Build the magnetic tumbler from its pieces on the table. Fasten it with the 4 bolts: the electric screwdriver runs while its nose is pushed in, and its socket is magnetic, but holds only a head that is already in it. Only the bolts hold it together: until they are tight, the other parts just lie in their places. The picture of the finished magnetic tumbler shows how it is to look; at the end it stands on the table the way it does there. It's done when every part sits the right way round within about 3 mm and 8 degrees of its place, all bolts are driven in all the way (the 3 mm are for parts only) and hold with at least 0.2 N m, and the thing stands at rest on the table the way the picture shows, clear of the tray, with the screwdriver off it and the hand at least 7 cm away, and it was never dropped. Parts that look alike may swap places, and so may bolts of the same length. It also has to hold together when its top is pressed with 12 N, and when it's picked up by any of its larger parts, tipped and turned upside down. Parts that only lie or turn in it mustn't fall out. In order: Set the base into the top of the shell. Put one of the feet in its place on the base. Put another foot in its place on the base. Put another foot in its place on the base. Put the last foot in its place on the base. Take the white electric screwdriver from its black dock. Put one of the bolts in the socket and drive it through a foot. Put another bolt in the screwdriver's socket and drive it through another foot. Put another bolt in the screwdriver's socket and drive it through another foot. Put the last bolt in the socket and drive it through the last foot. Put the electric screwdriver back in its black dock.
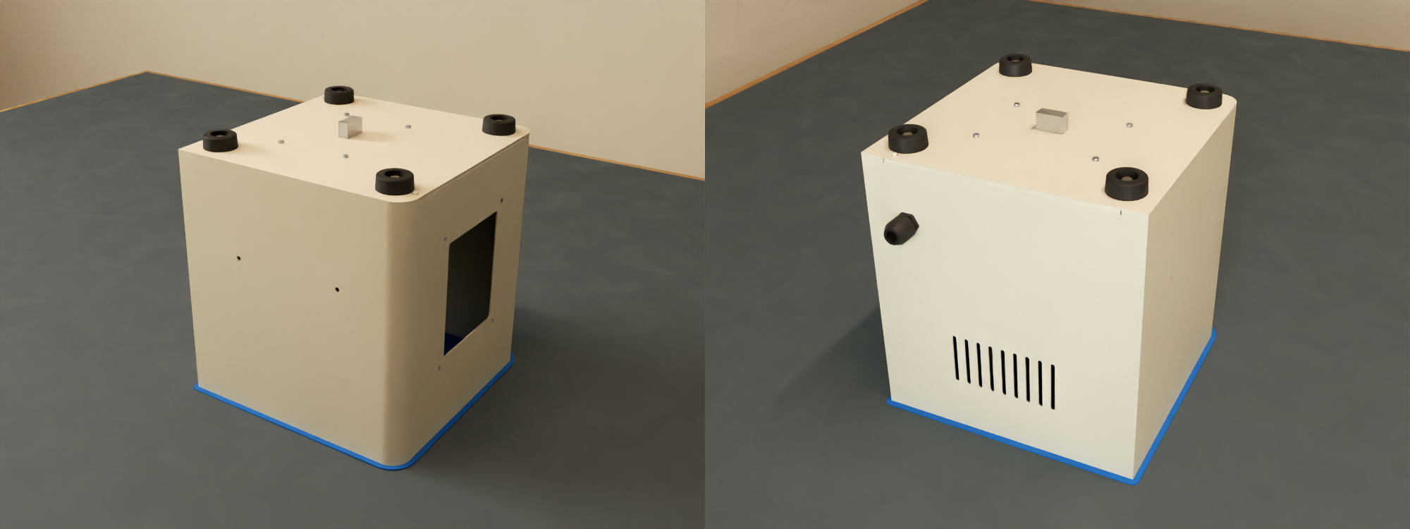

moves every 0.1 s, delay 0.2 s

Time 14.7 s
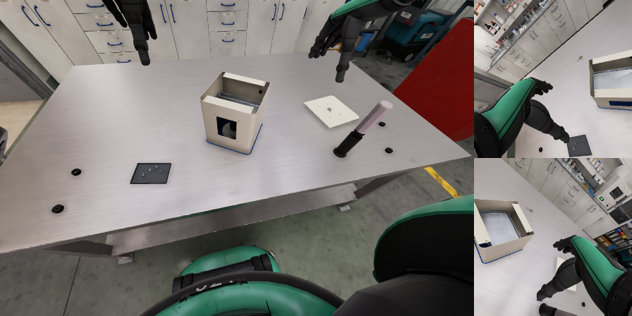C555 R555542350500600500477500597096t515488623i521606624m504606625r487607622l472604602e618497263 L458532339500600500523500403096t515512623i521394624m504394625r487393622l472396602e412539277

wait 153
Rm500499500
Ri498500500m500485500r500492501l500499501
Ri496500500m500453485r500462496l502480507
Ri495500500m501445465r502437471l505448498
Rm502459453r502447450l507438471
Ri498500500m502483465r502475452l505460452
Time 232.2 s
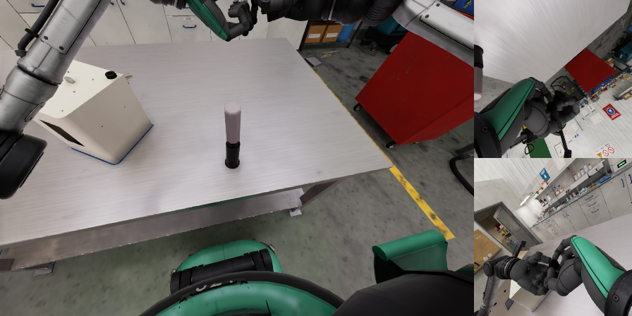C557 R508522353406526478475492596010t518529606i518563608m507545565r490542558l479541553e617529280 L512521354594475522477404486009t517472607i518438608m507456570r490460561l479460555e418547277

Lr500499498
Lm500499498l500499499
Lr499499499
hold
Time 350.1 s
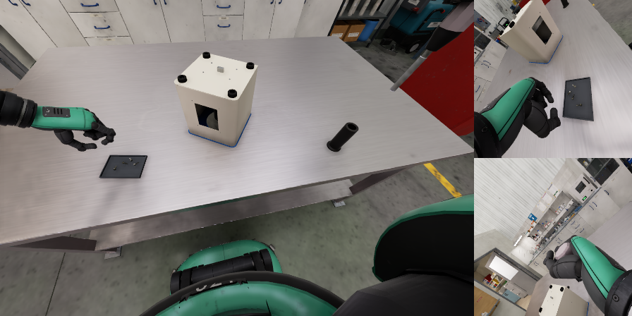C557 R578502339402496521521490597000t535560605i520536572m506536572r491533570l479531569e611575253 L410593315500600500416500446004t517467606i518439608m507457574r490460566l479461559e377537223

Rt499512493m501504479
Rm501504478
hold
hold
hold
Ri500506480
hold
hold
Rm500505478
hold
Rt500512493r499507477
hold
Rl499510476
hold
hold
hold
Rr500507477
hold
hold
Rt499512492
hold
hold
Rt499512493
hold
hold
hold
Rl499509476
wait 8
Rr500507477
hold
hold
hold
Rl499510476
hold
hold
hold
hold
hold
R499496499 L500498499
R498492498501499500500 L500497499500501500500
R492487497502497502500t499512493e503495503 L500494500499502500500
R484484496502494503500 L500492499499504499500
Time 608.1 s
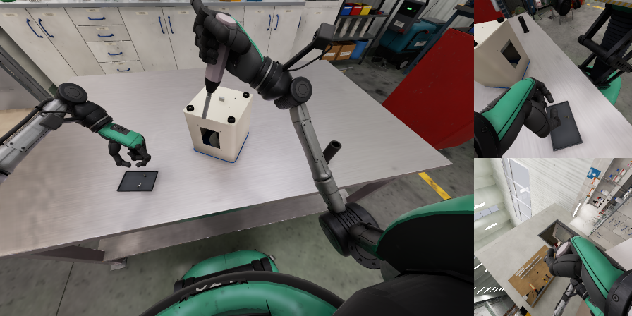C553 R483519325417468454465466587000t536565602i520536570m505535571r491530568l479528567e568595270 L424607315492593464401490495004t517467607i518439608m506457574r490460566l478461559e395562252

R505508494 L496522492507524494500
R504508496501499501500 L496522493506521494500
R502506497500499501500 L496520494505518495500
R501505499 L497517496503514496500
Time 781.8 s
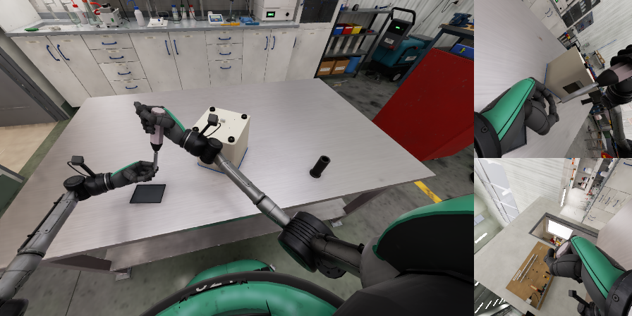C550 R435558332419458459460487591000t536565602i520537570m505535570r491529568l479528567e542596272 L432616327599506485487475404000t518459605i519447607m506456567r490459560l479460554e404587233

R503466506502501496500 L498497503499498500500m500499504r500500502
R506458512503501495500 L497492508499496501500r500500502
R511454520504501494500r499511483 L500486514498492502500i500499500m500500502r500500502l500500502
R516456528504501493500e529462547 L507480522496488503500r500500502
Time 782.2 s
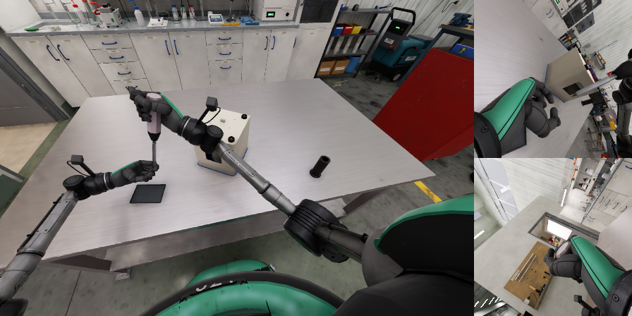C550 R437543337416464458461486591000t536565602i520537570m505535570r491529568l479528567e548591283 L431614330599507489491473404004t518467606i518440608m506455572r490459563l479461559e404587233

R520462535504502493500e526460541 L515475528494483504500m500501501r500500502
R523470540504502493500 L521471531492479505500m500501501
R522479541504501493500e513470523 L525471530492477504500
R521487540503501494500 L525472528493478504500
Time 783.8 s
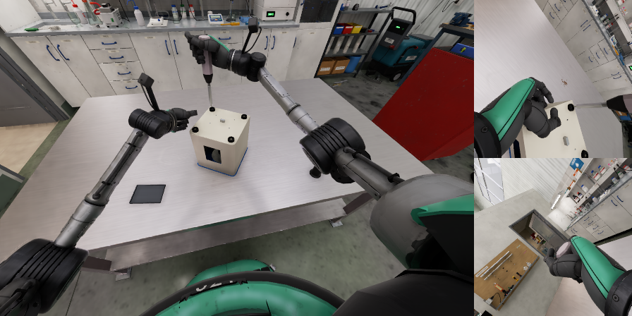C550 R462538387408494461462482591000t536565601i520536570m505535570r491529568l479528567e552559309 L462585373567533567573454450004t518467606i518440608m506456574r490459565l478461560e418586254

R500500500500500498500
Rl498512480
hold
hold
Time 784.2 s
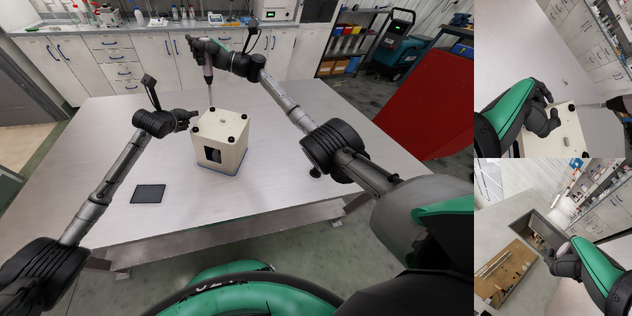C550 R462538387408494461462483591000t536565601i520536570m505535570r491529568l479528567e552559310 L463586374566534567573454450004t518467606i518440608m506456574r490459565l478461560e419586254

hold
Ri500506482
hold
Rr499511483
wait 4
Ri501506482
Rm500508486
hold
hold
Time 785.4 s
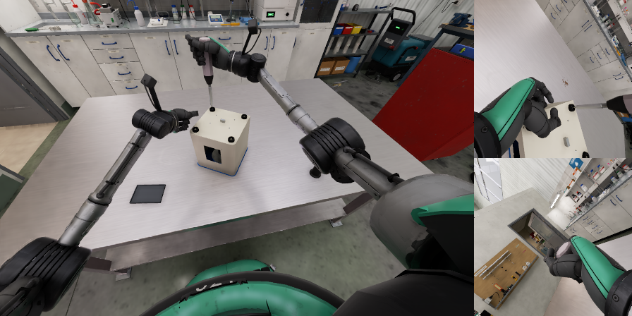C550 R462538387408494461462483591000t536565601i520536570m506535570r491530568l479528567e552559310 L463586374566534567573454450004t518467606i518440608m506456574r490459565l478461560e419586254

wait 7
Ri501506483
hold
hold
hold
hold
Rt498507497
hold
hold
hold
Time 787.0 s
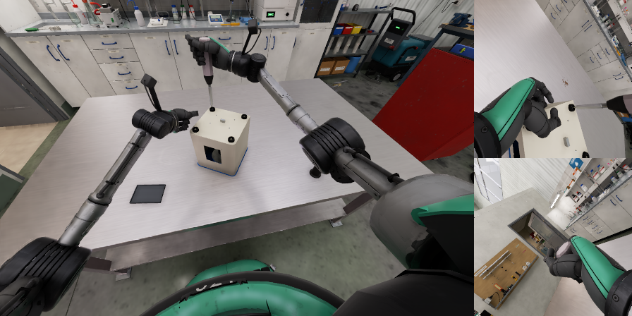C550 R462538387408494461462483591000t536565603i520537570m506535570r491530568l479528567e552559310 L463586374566534567573454450004t518467606i518440608m506456574r490459565l478461560e419586254

Rt497507495
hold
R501499499
hold
R500500499
R500500499
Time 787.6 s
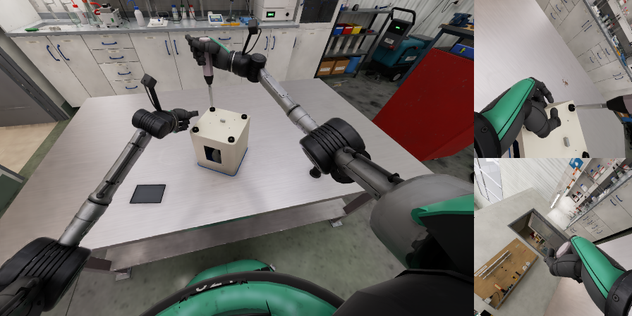C550 R462538387408494461462483591000t536565602i520537570m506535570r491530568l479528567e552559310 L463586374566534567573454450004t518467606i518440608m506456574r490459565l478461560e419586254

R500501499
R500501499
R500501499
R500501500
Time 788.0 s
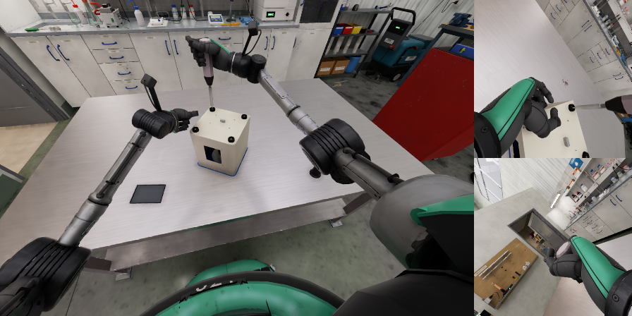C550 R462539387408495461462483591000t536565602i520537570m506535570r491530568l479528567e552560309 L463586374566534567573454450004t518467606i518440608m506456574r490459565l478461560e419586254

hold
hold
R501499499
R501500499
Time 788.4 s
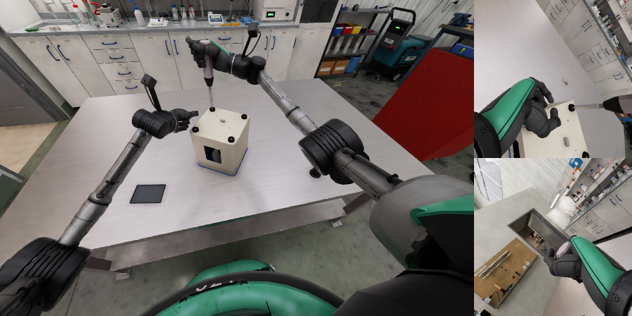C550 R462540387408494460462483591000t536565602i520537570m506535570r491530568l479528567e552560309 L463586374566534567573454450004t518467606i518440608m506456574r490459565l478461560e419586254

hold
R500499500
R500500500t498506496
hold
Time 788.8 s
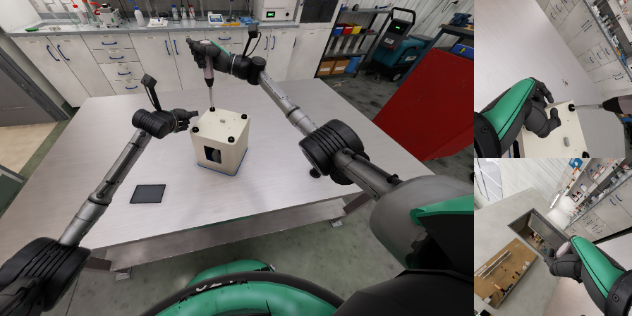C550 R462540387408494461462483591000t536565602i520537570m506535570r491530568l479528567e552560309 L463586374566534567573454450004t518467606i518440608m506456574r490459565l478461560e419586254

R500500499
hold
hold
R499500499
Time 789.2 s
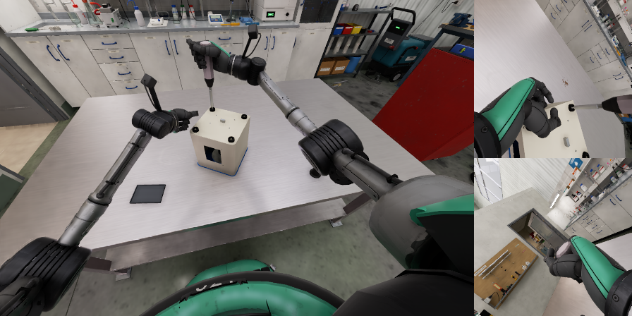C550 R462541387408494461462483591000t536565602i520536570m506535570r491530568l479528567e551560309 L463586374566534567573454450004t518467606i518440608m506456574r490459565l478461560e419586254

hold
R500500499r498510482
hold
R501500500
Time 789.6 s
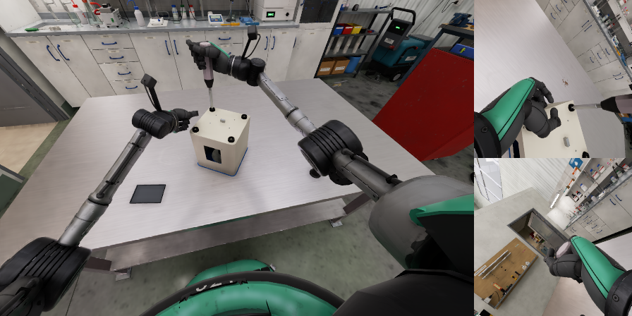C550 R462541387408494461462483591000t536565602i520536570m506535570r491529568l479528567e551560309 L463586374566534567573454450004t518467606i518440608m506456574r490459565l478461560e419586254

hold
R500499499
R500500499t498506497
hold
R500499499
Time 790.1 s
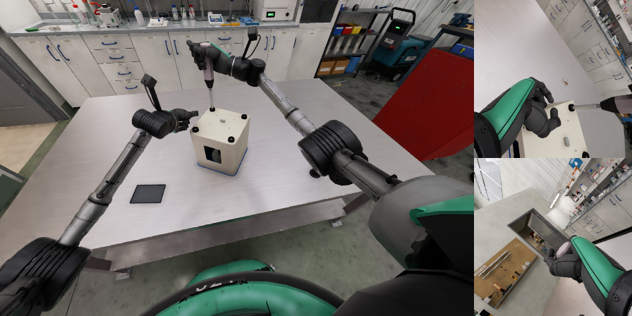C550 R462542387408495461462483591000t536565602i520536570m506535570r491529568l479528567e551560309 L463586374566534567573454450004t518467606i518440608m506456574r490459565l478461560e419586254

hold
hold
hold
hold
Rm499508485r499511483
hold
hold
hold
hold
hold
Rt498506496m500508486
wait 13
R501498500
R501497500
hold
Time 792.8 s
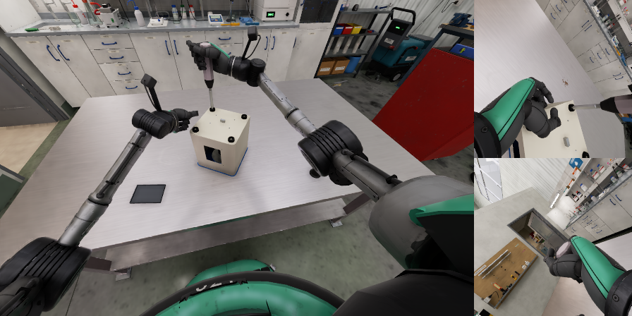C550 R462542387408495461462483591000t536565602i520536570m505535570r491530568l479528567e551560309 L463586374566534567573454450004t518467606i518440608m506456574r490459565l478461560e419586254

R500498501
hold
hold
hold
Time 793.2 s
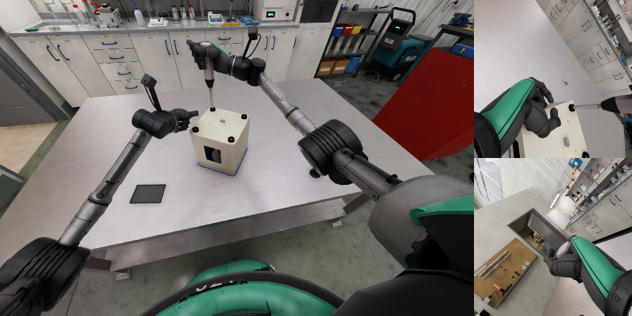C550 R462541388408494461462483591000t536565602i520536570m505535570r491530568l479528567e551560309 L463586374566534567573454450004t518467606i518440608m506456574r490459565l478461560e419586254

R500499499
R500500499
R500501499
hold
R501500500
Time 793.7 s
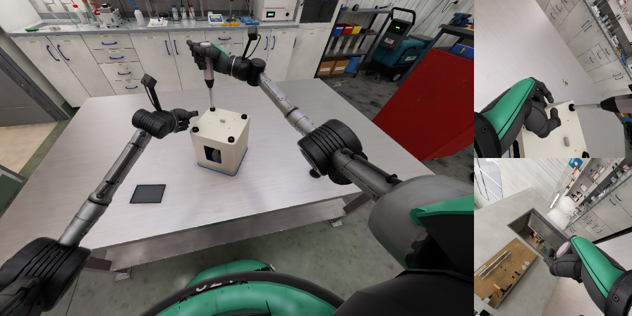C550 R462542388408494461462483591000t536565602i520536570m505535570r491530568l479528567e551560309 L463586374566534567573454450004t518467606i518440608m506456574r490459565l478461560e419586254

Rr498510483
R500500499
hold
R500499499
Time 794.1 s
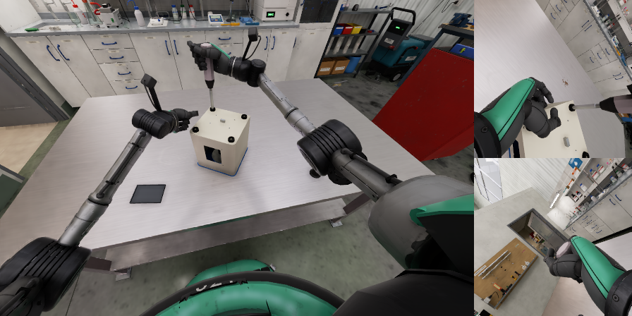C550 R462542388408495460462483591000t536565602i520536570m505535570r491529568l479528567e551560309 L463586374566534567573454450004t518467606i518440608m506456574r490459565l478461560e419586255

hold
hold
hold
hold
hold
hold
hold
hold
hold
hold
hold
Rr499511483
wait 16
Rt497506497
hold
hold
hold
hold
Rt498506496
hold
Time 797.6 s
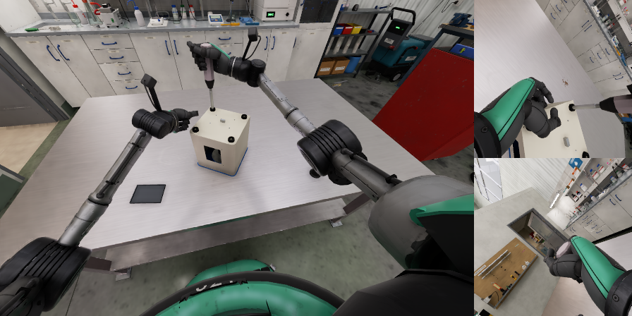C550 R462542388408495461462483591000t536565602i520536570m505535570r491530568l479528567e551560309 L463586374566534567573454450004t518467606i518440608m506456574r490459565l478461560e419586254

Rm500508487
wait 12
Rt498506496
hold
hold
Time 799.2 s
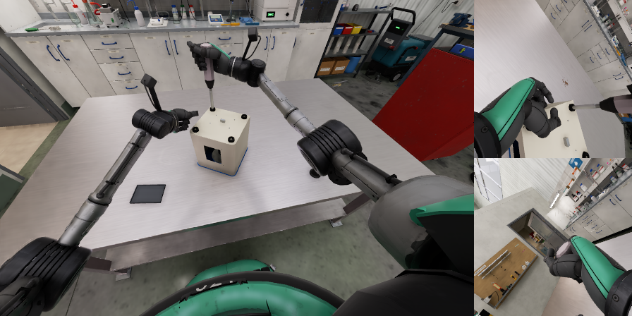C550 R462542388408495461462483591000t536565602i520536570m506535570r491530568l479528567e551560309 L463586374566534567573454450004t518467606i518440608m506456574r490459565l478461560e419586254

R500500499
R500501499
R500502500
R500503500
R500504500
R500505500500500500500
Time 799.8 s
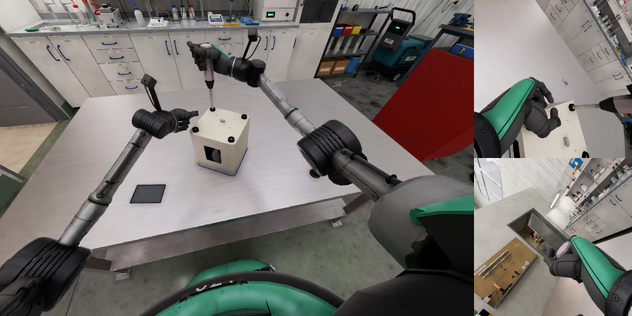C550 R462542388408495460462482591000t536565602i520536570m506535570r491530568l479528567e551560309 L463585374566534567573454450004t518467606i518440608m506456574r490459565l478461560e419586255

hold
hold
R500503501m499508486r498510483
hold
